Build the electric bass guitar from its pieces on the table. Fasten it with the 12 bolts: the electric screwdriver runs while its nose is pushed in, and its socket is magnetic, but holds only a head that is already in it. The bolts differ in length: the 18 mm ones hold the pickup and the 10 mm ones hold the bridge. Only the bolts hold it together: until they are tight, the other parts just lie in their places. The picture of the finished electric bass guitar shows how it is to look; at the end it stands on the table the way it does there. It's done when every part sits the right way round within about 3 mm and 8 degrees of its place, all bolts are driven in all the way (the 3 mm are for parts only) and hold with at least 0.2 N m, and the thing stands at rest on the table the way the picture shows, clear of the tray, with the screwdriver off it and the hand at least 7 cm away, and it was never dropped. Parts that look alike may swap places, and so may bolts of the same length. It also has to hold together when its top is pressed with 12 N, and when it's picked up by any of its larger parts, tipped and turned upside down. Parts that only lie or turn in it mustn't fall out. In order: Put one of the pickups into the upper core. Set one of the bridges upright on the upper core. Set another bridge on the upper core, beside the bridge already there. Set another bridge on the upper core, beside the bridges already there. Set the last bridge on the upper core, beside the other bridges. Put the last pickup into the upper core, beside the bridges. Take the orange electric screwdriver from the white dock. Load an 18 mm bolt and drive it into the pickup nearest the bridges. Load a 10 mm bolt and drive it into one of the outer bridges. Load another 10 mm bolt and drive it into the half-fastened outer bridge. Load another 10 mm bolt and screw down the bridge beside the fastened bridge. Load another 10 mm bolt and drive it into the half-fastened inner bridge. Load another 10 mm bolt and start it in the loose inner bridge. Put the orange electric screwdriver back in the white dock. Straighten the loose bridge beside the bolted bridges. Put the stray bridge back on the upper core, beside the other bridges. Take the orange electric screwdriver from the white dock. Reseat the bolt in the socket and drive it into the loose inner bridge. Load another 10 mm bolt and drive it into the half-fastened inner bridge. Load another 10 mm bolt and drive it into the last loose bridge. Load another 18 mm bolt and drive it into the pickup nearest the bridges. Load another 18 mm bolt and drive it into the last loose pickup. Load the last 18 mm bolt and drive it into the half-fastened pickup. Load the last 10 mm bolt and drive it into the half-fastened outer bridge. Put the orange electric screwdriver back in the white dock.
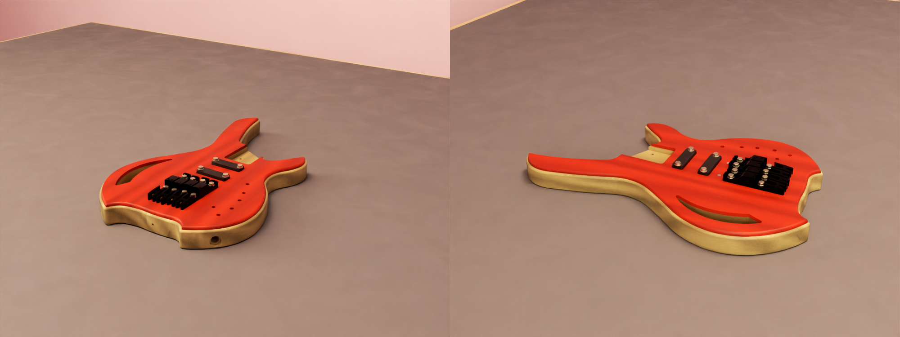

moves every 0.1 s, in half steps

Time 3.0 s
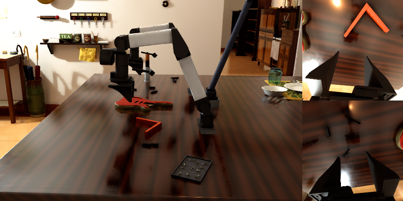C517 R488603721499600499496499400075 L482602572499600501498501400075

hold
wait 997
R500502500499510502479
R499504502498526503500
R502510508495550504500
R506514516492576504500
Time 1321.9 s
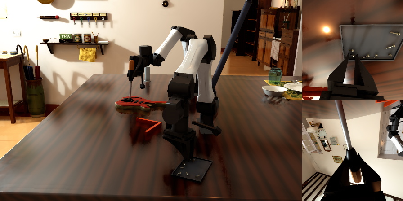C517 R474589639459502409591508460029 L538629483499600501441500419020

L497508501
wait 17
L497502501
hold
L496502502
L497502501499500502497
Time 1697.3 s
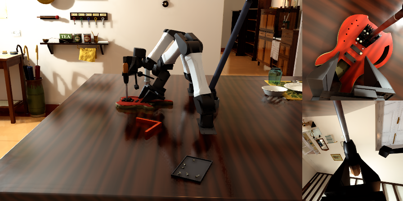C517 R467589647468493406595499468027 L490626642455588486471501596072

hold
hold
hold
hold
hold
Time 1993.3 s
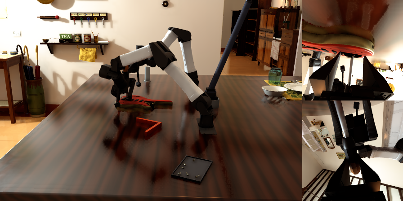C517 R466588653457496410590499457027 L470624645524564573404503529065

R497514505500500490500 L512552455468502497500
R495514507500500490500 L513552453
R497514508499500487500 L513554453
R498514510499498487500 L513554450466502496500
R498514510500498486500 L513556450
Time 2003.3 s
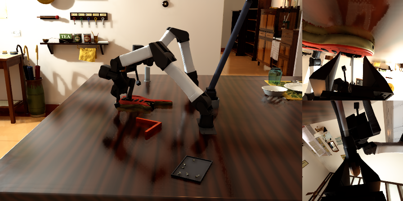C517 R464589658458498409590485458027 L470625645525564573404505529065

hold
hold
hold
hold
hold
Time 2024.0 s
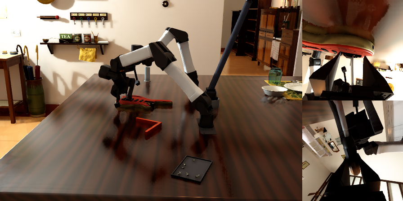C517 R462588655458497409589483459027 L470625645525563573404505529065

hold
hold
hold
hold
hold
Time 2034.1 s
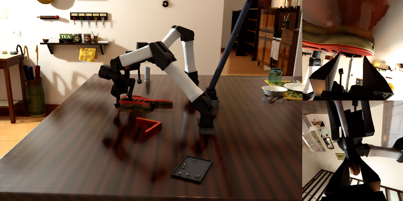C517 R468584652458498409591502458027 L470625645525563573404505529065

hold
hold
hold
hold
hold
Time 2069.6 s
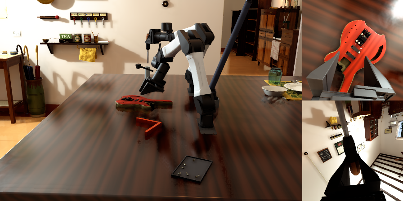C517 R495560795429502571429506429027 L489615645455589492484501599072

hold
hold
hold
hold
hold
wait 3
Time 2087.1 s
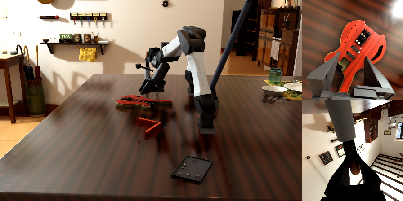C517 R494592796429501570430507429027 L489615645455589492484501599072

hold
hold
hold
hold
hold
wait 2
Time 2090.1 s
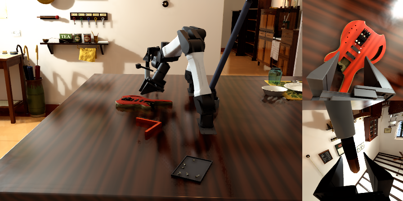C517 R494590796429499570430507429060 L489615645455589492484501599072

R500496500
R501510498
R502518497
R505516496
R505502496
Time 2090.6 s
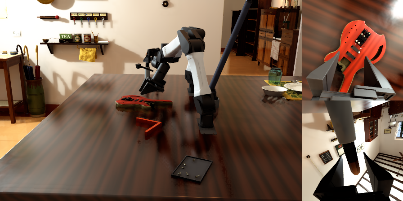C517 R494594795429500570430507429060 L489615645455589492484501599072

R509490494
R516492487503500502500
R527498475499500497500
R536500462496500495500
R550506449493500493500
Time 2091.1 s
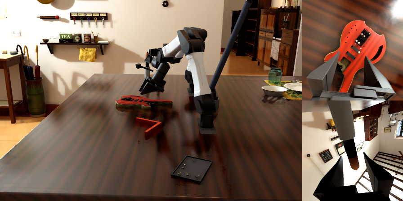C517 R497592792429497570430507429060 L489615645455589492484501599072

R554514447
R549516454
R537518467493502493500
hold
R512518489
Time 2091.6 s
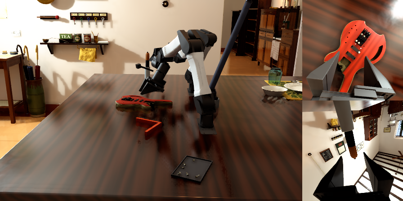C517 R505590784429498570430507429060 L489615645455589492484501599072

hold
hold
hold
hold
hold
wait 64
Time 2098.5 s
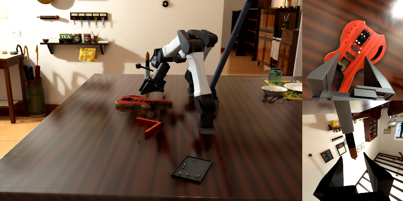C517 R506591784429500570430507429060 L489615645455589492484501599072

R502510497498498496512 L498496496502496501500
R495524482493492485500 L503496478508480498500
R485540458489482473500 L510496454518458495500
R469554425487470459500 L521494420527428492500
R457560397486458449500 L528492393534406490500
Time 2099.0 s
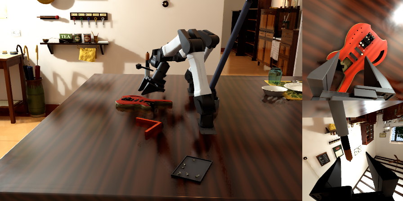C517 R502593778424507564436510423072 L489614640457590491468494595072

R452562377487450442500 L535492376540390489500
R454560366489446439500 L540490369540382489500
R456560360492444438500 L546490371540378491500
R461562356494442438500 L548488375540376491500
R467560355496442439500 L553490378539376493500
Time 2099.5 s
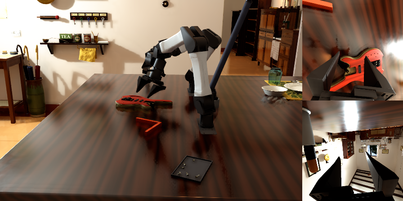C517 R491597755412530537467520408072 L493611619467593487421479557072

R473556357499442441500 L556490383539376493500
R474550358503442443500 L559492390538378495500
R475548356504440445500 L558492395538378495500
R477546358506438446500 L559490397535378495500
R480544357506438449500 L558490402535380495500
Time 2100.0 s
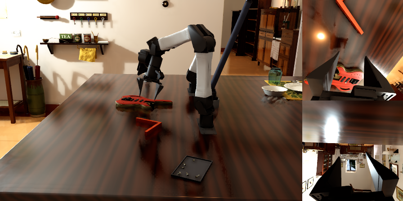C517 R480603725418557502515524404072 L500608595477597489405475479072

R487540357508438450500 L562490407535380495500
R495538356510436451500 L563490412534382497500
R503536356511436452500 L563490417534382497500
R509538358513434450500 L562490421534382497500
R515540362514432449500 L558488423534384497500
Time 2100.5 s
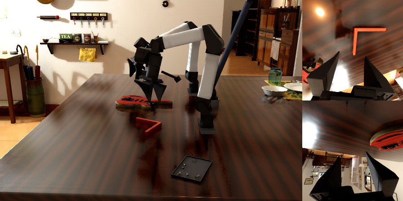C517 R475607700436574479552521417072 L508606577482598493439483423072

R520540366515432450500 L557488425536386498500
R526538367516432448500 L552488432533390498500
R531536368518432449500 L548488438530400499500
R528532368517432451500 L537490453524420500500
R524530373516436455500 L527494465517442500500
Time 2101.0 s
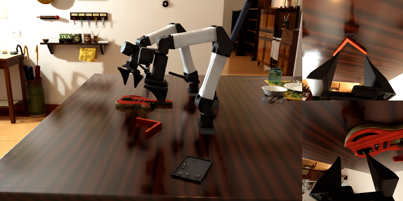C517 R473612672467588466584511447072 L516603561483599498501498400072

R517530390514446466500 L519496484513464499500
R512530413510460475500 L511498495
R509532445507474483500
R505530472
R506524492
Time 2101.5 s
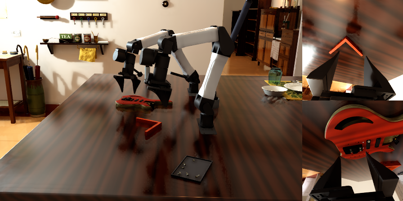C517 R472617654487593465595502469072 L518603558483599500515503401072

R506518499
hold
hold
hold
hold
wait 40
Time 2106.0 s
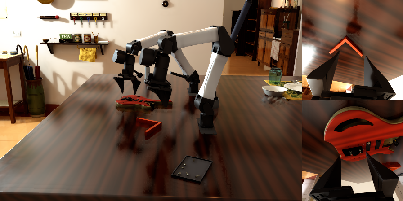C517 R472618654489593466595500470072 L518603559483599500515503401072

hold
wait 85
R498506499
R496508499
R493512500
R493516500
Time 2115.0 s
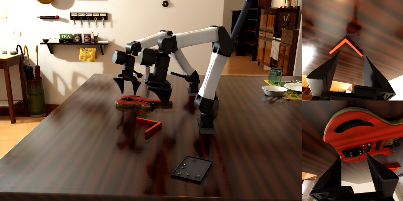C517 R472619654490594466595500470072 L518603559483599500515503401072

R494518501
R494518501
R496518502
R496514499
R497510498
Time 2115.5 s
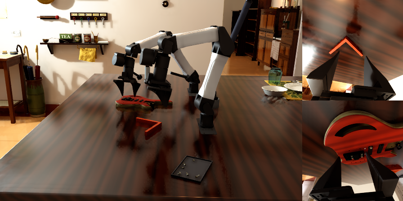C517 R472622655490594467595499470072 L518603559483599500516503401072

R497508498
hold
hold
R497500498
hold
hold
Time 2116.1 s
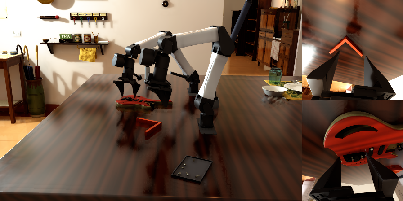C517 R472623656490594467595499470072 L518603559483599500516503401072

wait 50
R499500494
R498502492
R500502490
R500502490
R500502493
R502504494
hold
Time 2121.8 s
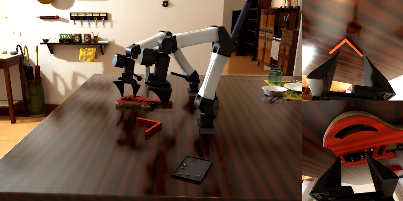C517 R472624655490594466596500470072 L518603559483599500516503401072

R501504496
hold
R498502496
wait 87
R498500496
hold
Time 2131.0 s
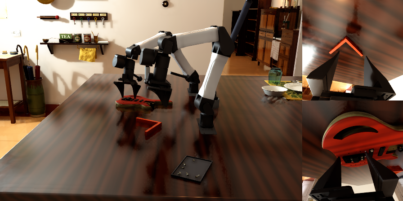C517 R472624655490594466596500471072 L518603559483599500516503401072

R499502494
R499504494
R499504494
R499504494
R499502494
hold
R501502496497502501496
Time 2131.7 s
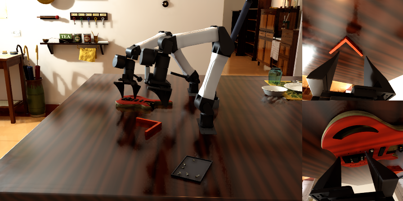C517 R472625654490594466596500471072 L518603559483599500516503401072

hold
R499500497497502501496
hold
R501500496498500499496
hold
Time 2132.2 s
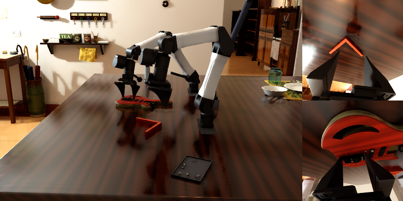C517 R472625654489593466596500471063 L518603559483599500516503401072

R502500497498500499496
R503498499
R503496502
R505494503
R505492503
R506490502
R504488501
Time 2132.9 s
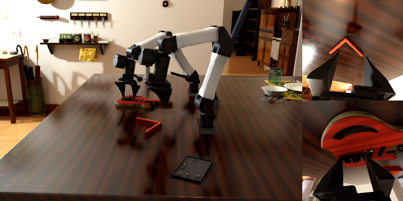C517 R472624655489593466595500470063 L518603559483599500516503401072

hold
R504492501
hold
hold
hold
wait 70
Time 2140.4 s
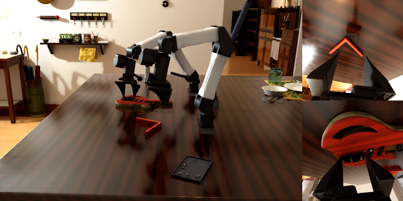C517 R472624655489593466595500470063 L518603559483599501516503401072

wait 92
R501500498
R501502498
R499504497
R499506497
R498508496
R498510496
hold
R498508496
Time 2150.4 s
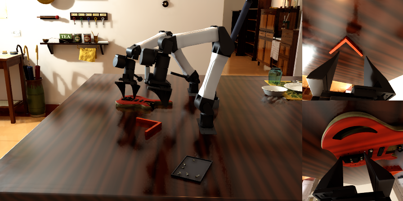C517 R473625655490594466595500470063 L518603559483599501516503401072

R497506498
hold
hold
R498502496500500500514
R498502496500500500504
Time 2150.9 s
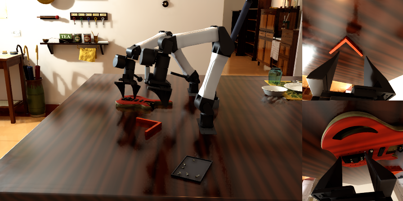C517 R472625655489593466595500470075 L518603559483599501516503401072

R499502497498500499496
R502498501
R504496501
R504496501498500499496
R506496502
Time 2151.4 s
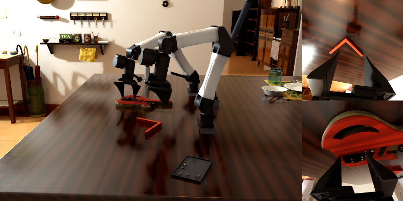C517 R472625655489593466595500470067 L518603559483599501516503401072

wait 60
R503494499
hold
R503492499
R500494500
R500498500
R497500501
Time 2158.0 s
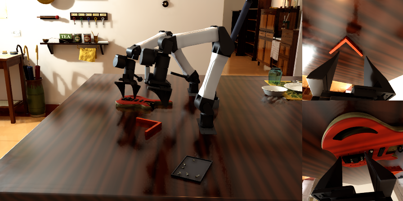C517 R472625655489593466595500470067 L518603559483599501516503401072

hold
hold
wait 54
R498502499
hold
R497500501
